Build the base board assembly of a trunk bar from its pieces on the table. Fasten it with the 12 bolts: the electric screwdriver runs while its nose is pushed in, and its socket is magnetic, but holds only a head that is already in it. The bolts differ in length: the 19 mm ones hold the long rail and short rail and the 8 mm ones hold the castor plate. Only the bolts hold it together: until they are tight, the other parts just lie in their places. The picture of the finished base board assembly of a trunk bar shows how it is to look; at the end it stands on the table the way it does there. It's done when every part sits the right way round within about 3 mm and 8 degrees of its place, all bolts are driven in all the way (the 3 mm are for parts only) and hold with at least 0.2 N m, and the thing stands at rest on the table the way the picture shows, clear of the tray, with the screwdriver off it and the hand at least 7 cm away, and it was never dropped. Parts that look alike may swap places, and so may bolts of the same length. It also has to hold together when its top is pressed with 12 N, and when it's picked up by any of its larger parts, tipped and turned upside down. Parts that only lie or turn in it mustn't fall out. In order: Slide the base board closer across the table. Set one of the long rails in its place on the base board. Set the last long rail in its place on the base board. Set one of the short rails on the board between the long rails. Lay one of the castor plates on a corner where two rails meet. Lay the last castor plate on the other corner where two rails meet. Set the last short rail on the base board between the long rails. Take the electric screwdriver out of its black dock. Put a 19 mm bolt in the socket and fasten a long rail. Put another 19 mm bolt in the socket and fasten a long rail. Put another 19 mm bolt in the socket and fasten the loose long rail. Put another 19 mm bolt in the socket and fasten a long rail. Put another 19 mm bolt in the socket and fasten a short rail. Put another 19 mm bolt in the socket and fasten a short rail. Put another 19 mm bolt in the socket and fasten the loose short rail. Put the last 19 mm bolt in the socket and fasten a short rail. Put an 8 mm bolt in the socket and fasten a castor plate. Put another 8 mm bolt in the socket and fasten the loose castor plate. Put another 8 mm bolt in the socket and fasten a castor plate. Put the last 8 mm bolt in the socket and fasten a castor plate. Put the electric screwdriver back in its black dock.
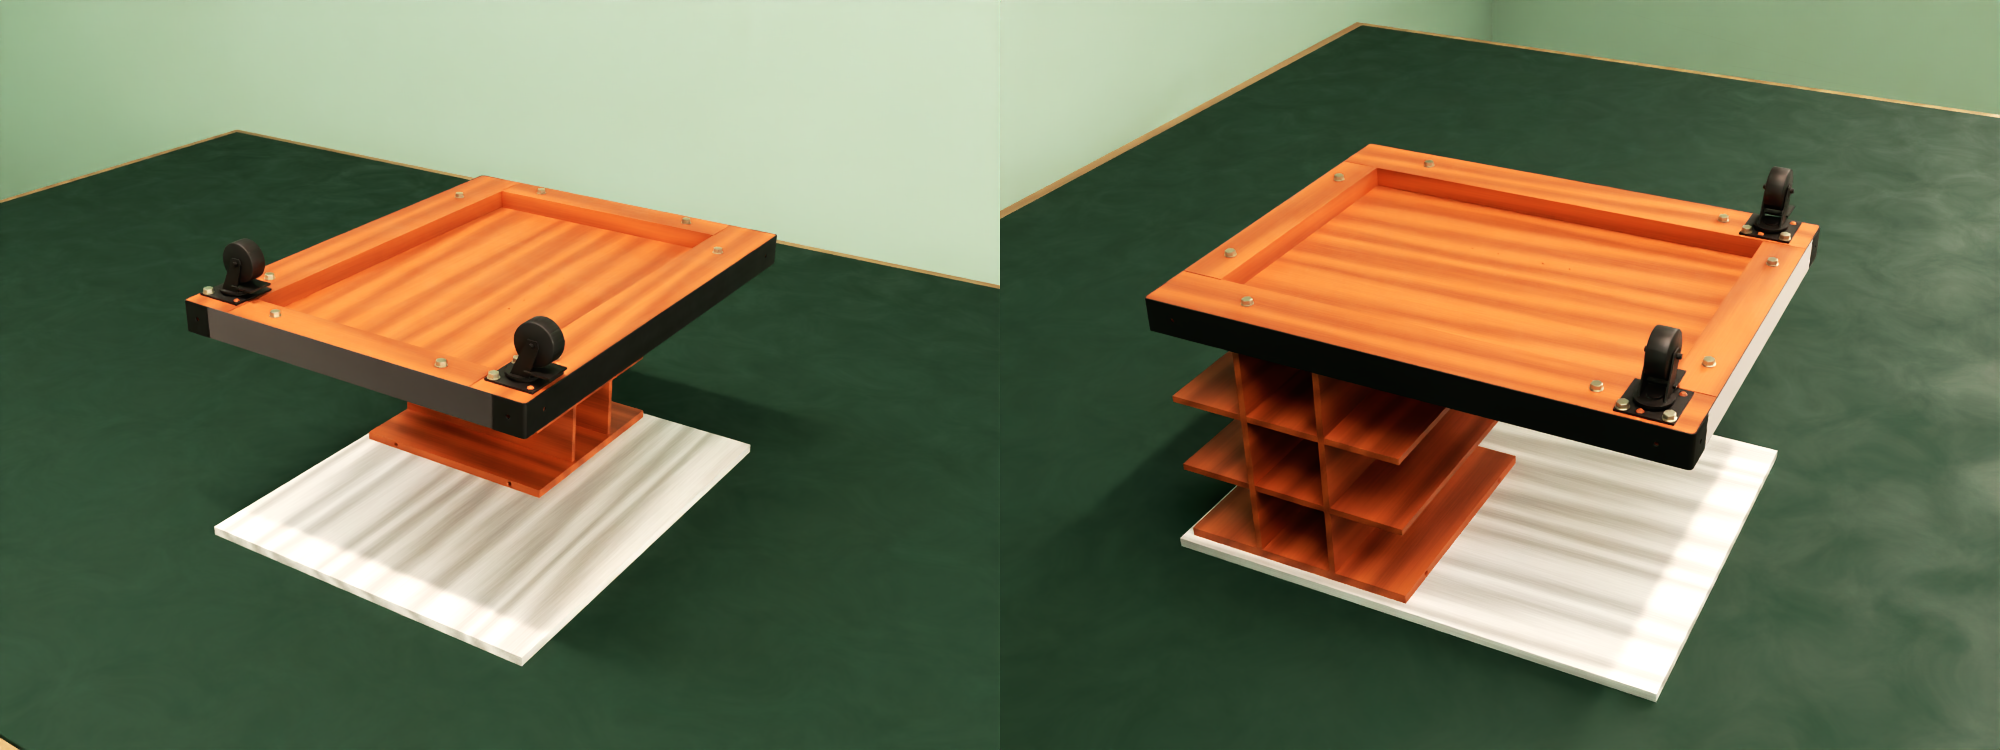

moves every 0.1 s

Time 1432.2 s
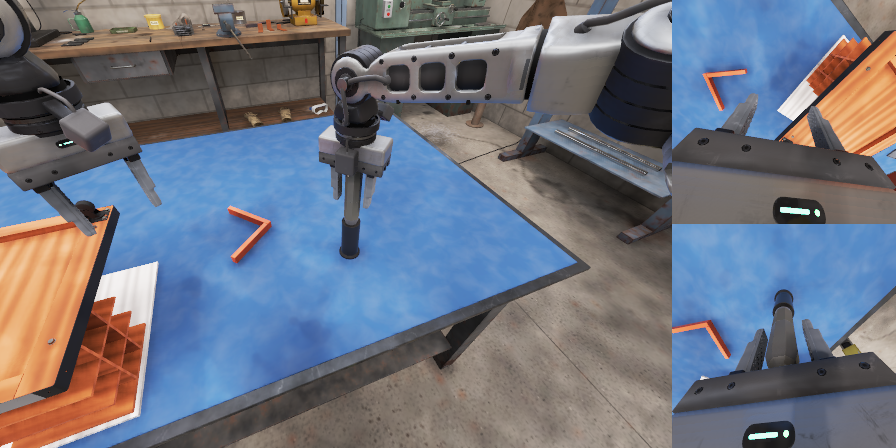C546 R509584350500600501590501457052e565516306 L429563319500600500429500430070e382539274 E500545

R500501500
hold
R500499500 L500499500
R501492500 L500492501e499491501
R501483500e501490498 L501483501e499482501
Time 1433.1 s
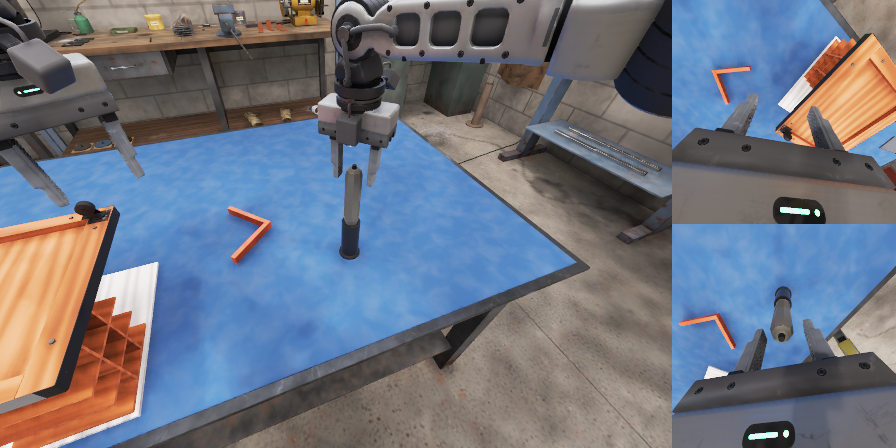C546 R510571350500600501591500457052e565510304 L429551319500600500429500430070e382527274 E500545

R499463499 L500489499e501490499
R500468499
R500476500e496488497
R500485501
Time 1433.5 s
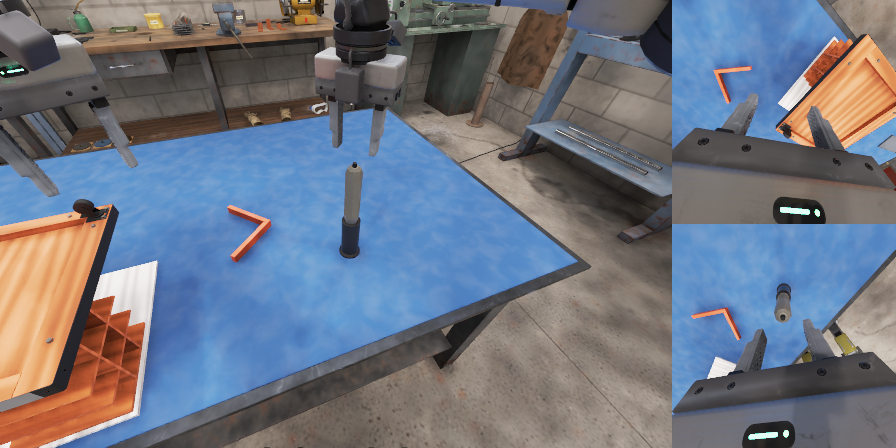C546 R509556350500600501591501457052e564504302 L430548318500600500429500430070e382524274 E500545

R500494501
hold
hold
R500500500
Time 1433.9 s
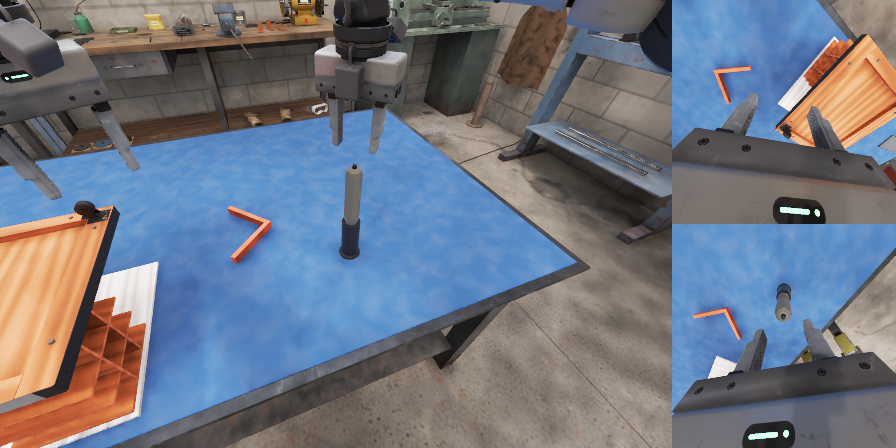C546 R509555350500600501590501457052e564503302 L429548318500600500429500430070e382524273 E500545

hold
hold
hold
hold
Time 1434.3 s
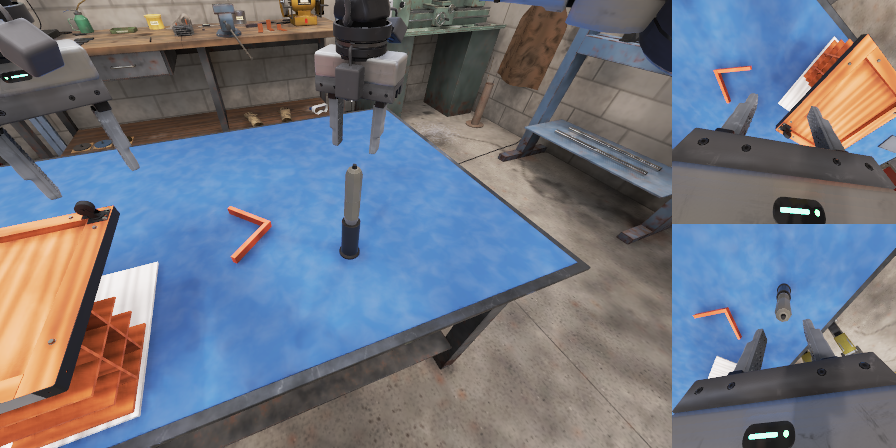C546 R509555350500600501591501457052e564503302 L429548318500600500429500430070e382524273 E500545

hold
hold
hold
hold
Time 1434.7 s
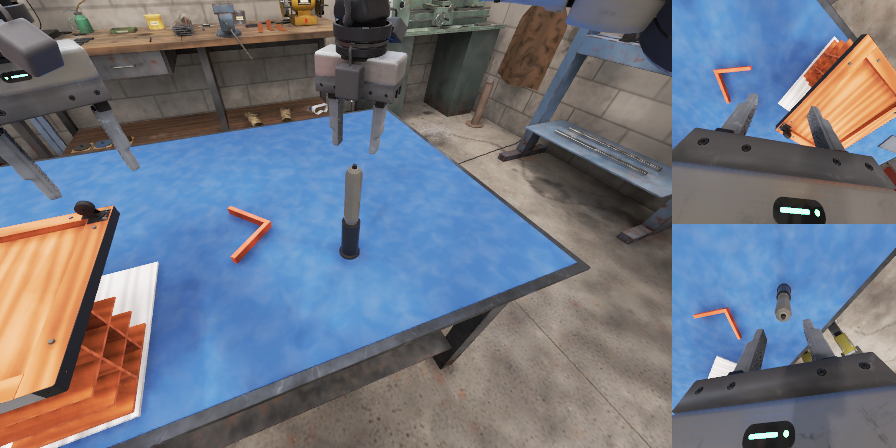C546 R509555350500600501591501457052e564503302 L429548318500600500429500430070e382524273 E500545

done
